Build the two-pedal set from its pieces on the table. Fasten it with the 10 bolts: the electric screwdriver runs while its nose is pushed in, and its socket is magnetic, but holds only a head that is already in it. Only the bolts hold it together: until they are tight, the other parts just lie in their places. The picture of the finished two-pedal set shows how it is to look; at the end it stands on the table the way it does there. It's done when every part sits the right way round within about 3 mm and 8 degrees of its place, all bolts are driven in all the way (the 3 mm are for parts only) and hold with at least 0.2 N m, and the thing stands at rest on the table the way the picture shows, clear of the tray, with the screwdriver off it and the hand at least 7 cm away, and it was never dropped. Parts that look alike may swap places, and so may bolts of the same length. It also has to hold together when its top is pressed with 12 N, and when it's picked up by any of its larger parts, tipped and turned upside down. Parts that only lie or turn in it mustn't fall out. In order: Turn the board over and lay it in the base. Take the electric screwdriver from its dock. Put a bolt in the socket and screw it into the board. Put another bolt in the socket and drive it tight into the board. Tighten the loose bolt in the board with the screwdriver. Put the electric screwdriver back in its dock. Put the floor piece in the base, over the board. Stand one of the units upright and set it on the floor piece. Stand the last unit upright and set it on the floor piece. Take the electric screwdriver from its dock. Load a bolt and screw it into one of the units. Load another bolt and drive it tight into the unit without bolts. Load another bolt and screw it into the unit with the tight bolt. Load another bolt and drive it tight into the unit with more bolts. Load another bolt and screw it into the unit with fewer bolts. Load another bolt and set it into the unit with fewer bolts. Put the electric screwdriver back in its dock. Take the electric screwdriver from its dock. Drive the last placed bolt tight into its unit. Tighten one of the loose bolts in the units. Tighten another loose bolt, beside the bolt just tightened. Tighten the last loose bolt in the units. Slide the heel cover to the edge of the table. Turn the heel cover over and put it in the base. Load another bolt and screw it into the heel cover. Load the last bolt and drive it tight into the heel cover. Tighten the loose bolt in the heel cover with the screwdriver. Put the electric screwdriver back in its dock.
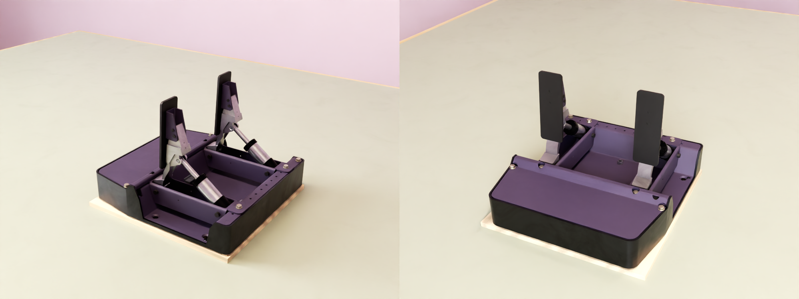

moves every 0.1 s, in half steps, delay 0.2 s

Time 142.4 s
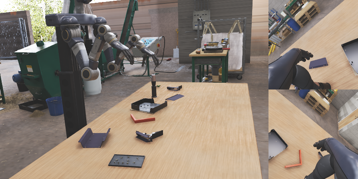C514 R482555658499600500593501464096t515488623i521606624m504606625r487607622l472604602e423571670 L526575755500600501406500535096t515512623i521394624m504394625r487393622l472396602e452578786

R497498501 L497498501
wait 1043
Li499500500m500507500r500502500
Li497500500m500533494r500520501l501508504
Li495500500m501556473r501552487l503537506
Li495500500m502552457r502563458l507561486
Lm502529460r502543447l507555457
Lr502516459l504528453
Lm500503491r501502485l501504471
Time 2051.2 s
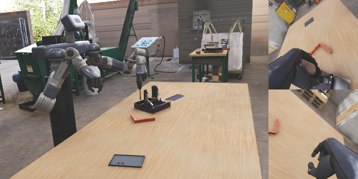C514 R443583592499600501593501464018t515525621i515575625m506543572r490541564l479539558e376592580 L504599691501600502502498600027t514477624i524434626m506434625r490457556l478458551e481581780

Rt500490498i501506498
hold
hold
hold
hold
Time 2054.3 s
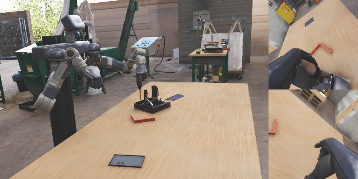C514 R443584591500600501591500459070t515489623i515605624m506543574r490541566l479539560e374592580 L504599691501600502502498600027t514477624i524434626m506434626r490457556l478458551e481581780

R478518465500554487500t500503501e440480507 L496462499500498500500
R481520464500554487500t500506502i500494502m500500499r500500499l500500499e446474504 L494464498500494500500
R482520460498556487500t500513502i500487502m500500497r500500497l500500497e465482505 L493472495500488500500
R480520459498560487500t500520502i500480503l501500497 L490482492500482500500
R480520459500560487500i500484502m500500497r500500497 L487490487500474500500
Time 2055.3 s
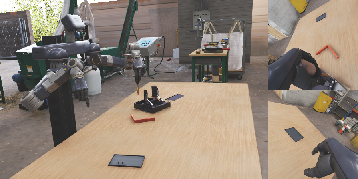C514 R435594570519598490512488402028t516517627i515576628m506543569r490541561l479540555e358590583 L501588687500600502474498597027t514477624i524434626m506434625r490457556l478458551e484572779

R483520463500558487500t500480498i500520498e494434468 L481494481500458500500
R480520461500558487500t500484499r500500502l500500502e494406462 L481494481500458500500
R480520459500560487500r500500502l500500502e504406465 L481496481498458499500
R482520460500560487500r500500502e515420474 L481498483500458500500
R483518463500558487500r500500502l500500502e522436480 L481496483500458500500
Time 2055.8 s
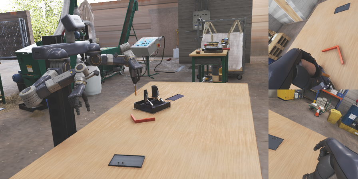C514 R430602557521595477454489412057t515498624i515596625m506543574r490540564l479539557e359575577 L496588680500600501436500577027t514477624i524434626m506434625r490457556l478458551e489565772

R483520464500554487500e523452483 L479498480500458500500
R483518464499554489500e526464486 L481498483498460499500e516476440
R486516468499550489500e527476490 L482494483498466499500
R490512475499540491500e521484495 L487494487500472500500
R491510484500528494500e514494496 L490498492502480501500e505474468
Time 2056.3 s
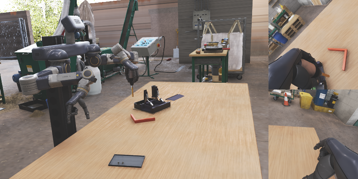C514 R425607546517593467415497448059t515496624i515597625m506543574r490540566l479539560e365563573 L491588675501600500412501547027t514477624i524434626m506434625r490457556l478458551e494557757

R494502494499514496500 L494496498500490500500
R497500501
hold
hold
Lt502479494
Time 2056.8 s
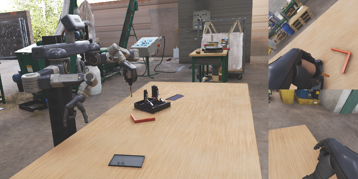C514 R424609542515592464407500464059t515496624i515597625m506543574r490540566l479539560e366562572 L489588672500600500407500536027t514477624i524434626m506434625r490457556l478458551e495554753

R499498502
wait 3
R499492502 L499492504e499490502
R499476502e504478499 L499476504e499476502
R499460504e504460499 L499460502e500462500
R497450503e503450499 L497448501e500450500
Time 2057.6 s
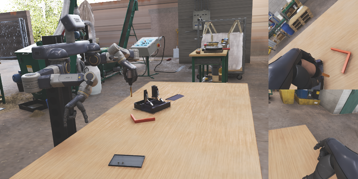C514 R424608542515592464407500463059t515496624i515597625m506543574r490540566l479539560e366562572 L489587673500600500407500536027t514477624i524434626m506434625r490457556l478458551e495553753

R497446503e503448499 L497446503e500446500
R499448502e504450499 L499448504i498512496e500450500
R499458502 L499458502e500460500
R499476502 L499474502
Li498511497m500509497
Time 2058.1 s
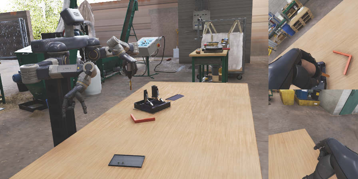C514 R424595542515592464407500463059t515496624i515597625m506543574r490540566l479539560e366547572 L489573673500600500407500536027t514477624i524435625m506434625r490457556l478458551e495538753

hold
L499496504
hold
hold
hold
hold
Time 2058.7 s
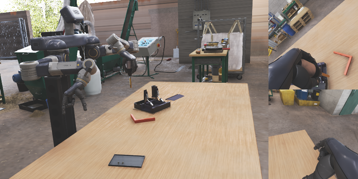C514 R424593542515592464407500463059t515496624i515597625m506543574r490540566l479539560e366546572 L489572673500600500407500536027t514477624i523434626m506434626r490457556l478458551e495538753

hold
B500501501
B500509503
B501522507
B502536512
B502548517
B502556520
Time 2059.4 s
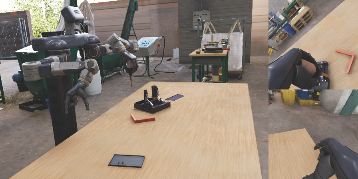C514 R430594550516592464408501461059t515496624i515597625m506543574r490540566l479539560e373546580 L493572682500600501406500534027t514477624i523434626m506434626r490457556l478458551e497538764

R498496506 B502559521
B502558520
B502553519
B502545516
B502533512
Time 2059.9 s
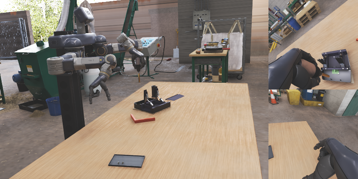C514 R454593584518592465411500455059t515496624i515597625m506543574r490540566l479539560e393546608 L506572720500600500404500527027t514477624i523434626m506434626r490457556l478458551e504538800

B501520507
B501509503
B502511504
B504523508
B506537513
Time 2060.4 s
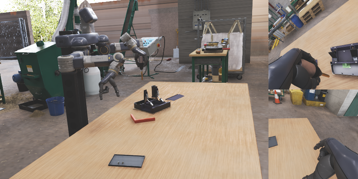C514 R461593596519592465412500452059t515496624i515597625m506543574r490540566l479539560e400546617 L510572733500600500403500525027t514477624i523434626m506434626r490457556l478458551e505538813

B508549518
B509557521
B509559521
B508557520
B508551518
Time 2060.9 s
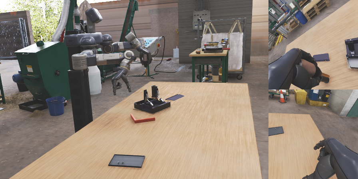C514 R480592623521592467415500447059t515496624i515597625m506543574r490540566l479539560e416546637 L521572763500600500402500518027t514477624i523434626m506434626r490457556l478458551e510538839

B507543515
B505532512
B503518507
B502508503
B503511504
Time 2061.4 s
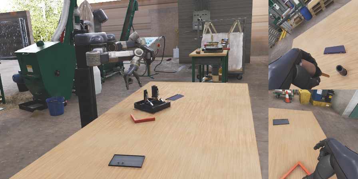C514 R496592651523592468418500442059t515496624i515597625m506543574r490540566l479539560e433546664 L528572793500600499401500513027t514477624i523434626m506434626r490457556l478458551e514538871

B507524509
B511538514
B513549517
B515556519
B516558520
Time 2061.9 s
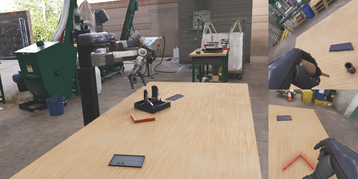C514 R508593667524592469421501439059t515496624i515597625m506543574r490540566l479539560e444546679 L534572810500600501400500509027t514477624i523434626m506434626r490457556l478458551e516538890

B516555520
Lm500510496 B514549518
B511541515
B508530511
B504516506
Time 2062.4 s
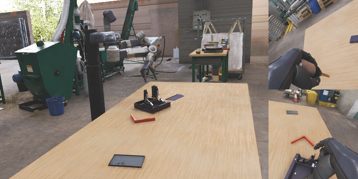C514 R527593701526592471425500434059t515496624i515597625m506543574r490540566l479539560e462546709 L544572846500600500400500502027t514477624i523434626m507434626r490457556l478458551e521538923

B503508503
B505512504
B510524509
B516537514
B520548518
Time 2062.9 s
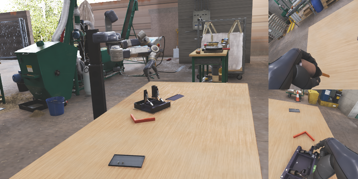C514 R531594708527592472426501432059t515496624i515597625m506543574r490540566l479539560e466546715 L545571853500600501400500500027t514477624i523434626m507434626r490457556l478458551e522538930

B522554520
B522555521
B522553520
B519547518
B516538514
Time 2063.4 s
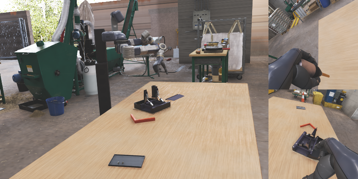C514 R553592746529592473432500427059t515496624i515597625m506543574r490540566l479539560e486546743 L556572891500600500400500493027t514477624i523434626m507434626r490457556l478458551e525538962

B511527510
B506514506
hold
hold
hold
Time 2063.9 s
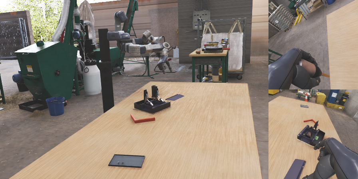C514 R562592766530592474435500424059t515496624i515597625m506543574r490540566l479539560e497546764 L560572911500600500401500489027t514477624i523434626m507434626r490457556l478458551e527538984

hold
hold
hold
hold
hold
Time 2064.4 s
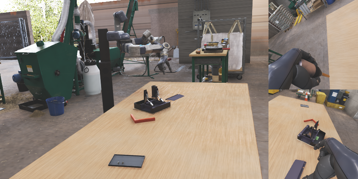C514 R562593765530592474435500424059t515496624i515597625m506543574r490540566l479539560e497546764 L560572910500600500401500489027t514477624i523434626m507434626r490457556l478458551e527538984

hold
hold
hold
hold
hold
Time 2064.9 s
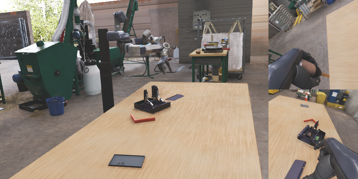C514 R562593764530592475435500424059t515496624i515597625m506543574r490540566l479539560e497546764 L559572910500600500401500489027t514477624i523434626m507434626r490457556l478458551e527538984

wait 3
R497500501
R497516501
R496536499
R499560497
R499576497e504534506 Li499510497
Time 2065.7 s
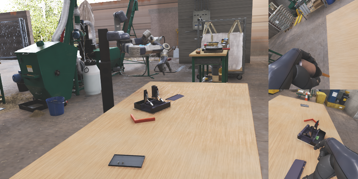C514 R562596764530592475435500424059t515496624i515597625m506543574r490540566l479539560e497547764 L559572910500600500401500489027t514477624i523434626m507434626r490457556l478458551e527538984

R499582497 Lm499510496
R496580494500502500500
R495582496e503538510
R496580499
R498564499
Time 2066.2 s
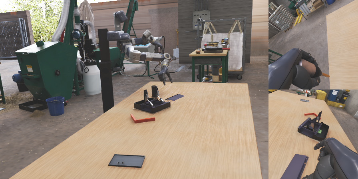C514 R562619763529592474434500425059t515496624i515597625m506543574r490540566l479539560e497559766 L560572910500600500401500489027t514477624i524434626m506435626r490457556l478458551e527538984

R498544499
R497520501
R497504503
hold
hold
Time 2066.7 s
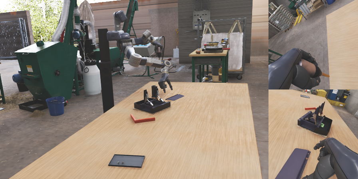C514 R562630762529592474434500425059t515496624i515597625m506543574r490540566l479539560e497565768 L559572910500600500401500489027t514477624i524434626m506435625r490457556l478458551e527538984

hold
hold
hold
hold
hold
hold
hold
hold
Li498511497
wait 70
Lt501479495
hold
hold
Li499510497
hold
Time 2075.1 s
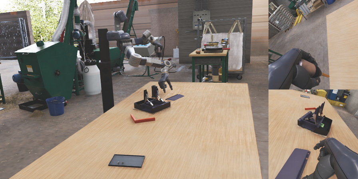C514 R562630762529592474434500425059t515496624i515597625m506543574r490540566l479539560e497565768 L560572910500600500401500489027t514477624i523434626m506435626r490457556l478458551e527538984

hold
hold
hold
Lt502479494
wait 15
Li498511497
hold
hold
hold
hold
R498504499
R500516500e508502503
R499530502
R499544502
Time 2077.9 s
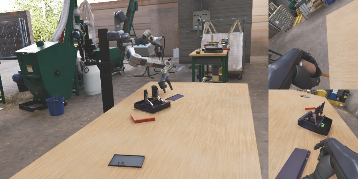C514 R562632762529592474434500425059t515496624i515597625m506543574r490540566l479539560e498565768 L559572910500600500401500489027t514477624i524434626m506434626r490457556l478458551e527538984

R499546502
R499538502
R501526498e509510505
R504514495
R508506490498494499500
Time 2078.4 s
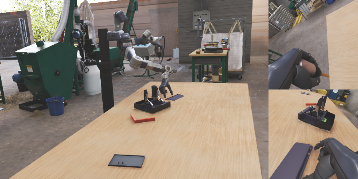C514 R563643762529592474434500425059t515496624i515597625m506543574r490540566l479539560e499570770 L560572910500600500401500489027t514477624i524434626m506434626r490457556l478458551e527538984

R511502481499480497500e480506497
R517500470499468497500
R521500465499462497500
R525500464499460497500t501502501
R529500466499460497500 Lt503479494
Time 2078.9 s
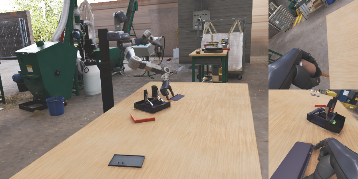C514 R568644756536591481451501413060t514495624i515597625m506543574r490540566l479539560e494569768 L559572910500600500401500489027t514477624i524434626m506434626r490457556l478458551e527538984

R532500469498460499500t501503501
R533498473499460502500t501504501
R534498476499460502500t501505501e498478493 Lt502479494
R537500479499460502500
R540498482499462504500t501505501
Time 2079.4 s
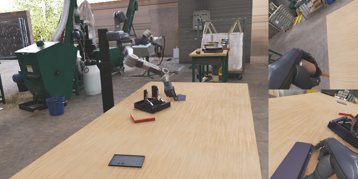C514 R577644749540592495487501401060t515495624i515597625m506543574r490540566l479539560e490564765 L559572910500600500401500489027t515477624i524434626m506435625r490457556l478458551e527538984

R541498487500462506500
R543498487497462508500e528476499
R543498492497460508500
R546498497497460509500
R545498499497462509500
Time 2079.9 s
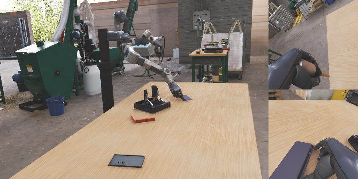C514 R587644745534594508520501402059t515496625i515597625m506543574r490540566l479539560e494559765 L559572910500600500401500489027t515477624i524434626m506435625r490457556l478458551e527538984

R544498500495462509500t501503500e547482512
R544498507492462510500
R545498511492462510500
R542498514492462510500 Lt501479494
R539498516490464509500
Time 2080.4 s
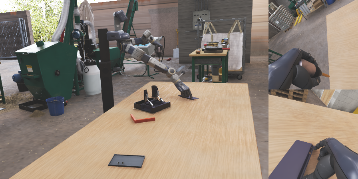C514 R599644746520597514554501416057t515498625i515597625m506543574r490540566l479539560e505554767 L559572910500600500401500489027t515477624i524434626m506435625r490457556l478458551e527537984

R538498519489464509500t502500500
R536498523488462511500
R533498526486462510500
R533498528487462508500t501499500
R530498529487462508500
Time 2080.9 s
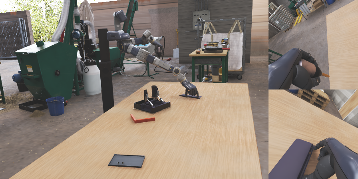C514 R610644750506599510579501439057t516498624i515597625m506543574r490540566l479539560e514557772 L559572910500600500401500489027t514477624i524434626m506434626r490457556l478458551e527538984

R527500533485464506500t500499500i501500500
R526498534484464505500t500499500
R523496538484462505500t500499500
R520498539484462503500e520504515
R516498539484464503500
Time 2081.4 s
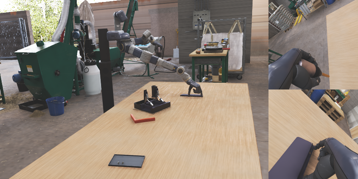C514 R618644758499600497595500470058t515497624i515597625m506543574r490540566l479539560e521561778 L559572910500600500401500489027t514477624i524434626m506434626r490457556l478458551e527538984

R515496543485464501500
R512496544485462499500
R508498543485462499500
R506498544485464499500
R503498546486462497500
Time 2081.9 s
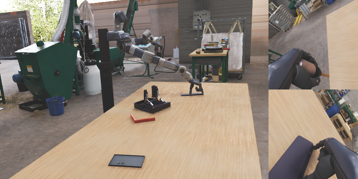C514 R623644770501598481600500509059t515496624i515597625m506543574r490540566l479539560e524563781 L560572910500600500401500489027t514477624i524434626m506434626r490457556l478458551e527538984

R499498540488466498500
R495498532492474497500e498502499
R495498521496482499500
R497498509498492499500
hold
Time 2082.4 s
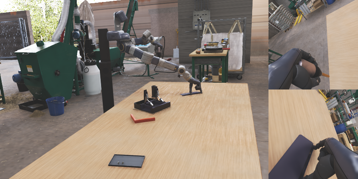C514 R623644778510596473594500535059t515496624i515597625m506543574r490540566l479539560e523564780 L560572910500600500401500489027t514477624i524434626m506434626r490457556l478458551e527538984

hold
Ri501501501
hold
Lm500509496
Rt500501500i501501499
Rt500508501i500495501m500500499r500500499l500500499
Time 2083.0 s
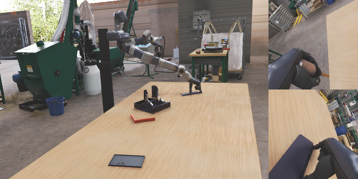C514 R623644779510596473593500536059t515496624i515598626m506543574r490540566l479539560e523564780 L559572910500600500401500489027t514477624i524434626m506434625r490457556l478458551e527538984

Rt500516502i500487502m500500497r500500497l500500497
Rt501522501i501481502
Rt501517501i501487501m500500497r500500497l501500497
Rt501508500i500498500m500500497r500500497l501501497
Rt501499500i500504498m500500497
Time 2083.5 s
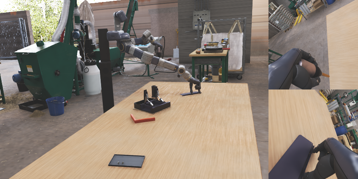C514 R624643779510596473593500536037t514510626i515580629m507543571r490540563l479539557e523564780 L559572910500600500401500489027t514477624i524434626m506434625r490457556l478458551e527538984

Rt501494500i500509498m500500497r500500497l500500498 Lm500509497
Rt501487499i500514497m500500499r500500499
Rt500501498i500501496m500500506r500500505l500499504
Rt500495498i500507497 Lt502479494
Rt500491499i500514498l500500504
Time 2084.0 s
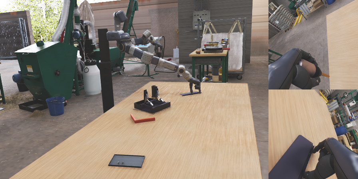C514 R623643779510596473593500536044t515505625i515585626m507543569r490540561l479539555e523564780 L559572910500600500401500489027t514477624i524434626m507434626r490457556l478458551e527538984

Rt501487500i501518499
Rt502487500i501515499l500500501
Rt501492499i501508499
Rt501500500i501504500
Rt500501500i501499500
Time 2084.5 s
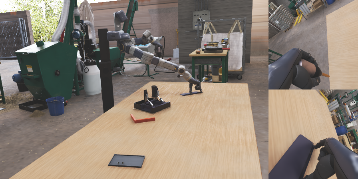C514 R623644779510596473593501536066t515493624i515603624m507543574r490540566l479539559e523564780 L560572910500600500401500489027t514477624i524434626m507434626r490457556l478458551e527538984

Rt500506502i500490503
Rt500511502i500483503m500500497r500500498l500501498
Rt500516502i500480503r500500497l500500497
Rt500518501i501480501m500500497
Rt501515501i501484501m500500497r500500497l501500498
Rt501505500i501496500m500500497r500500497l501501498
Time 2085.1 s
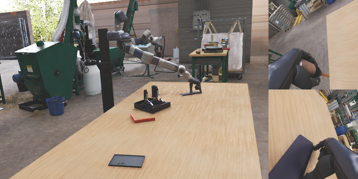C514 R624644779510596473593500536051t515501626i514591627m507543572r490540564l479539557e523564780 L559572910500600500401500489027t514477624i524434626m507434626r490457556l478458551e527538984

Rt501492499i500510499m500500497l501501498
Rt501486498i500516498m500500497r500500497l500500498
Rm500501500r499501500l499500500
Rm500500502r500500502l499500502
Rm500500504r500500504l500500503
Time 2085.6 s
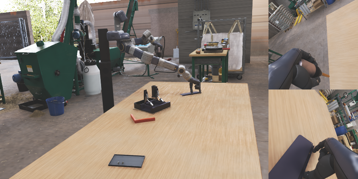C514 R624644779510596473593500536049t514503625i515592626m507543567r490540560l479540554e523564780 L560572910500600500401500489027t514477624i524434626m507434626r490457556l478458551e527538984

Rm500500504l500500503
Rr500500502
Rm500500502l500500502
Rr500500501
hold
